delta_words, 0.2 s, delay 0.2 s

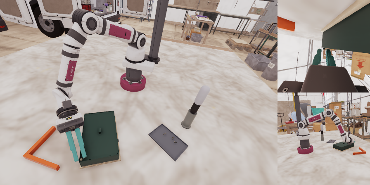R -147 433 196, 49 36 -79, 85 0 52, 12. Camera 1258, 6 62 78, 99 -10 0

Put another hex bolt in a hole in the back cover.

R left 4 up 16 away 7
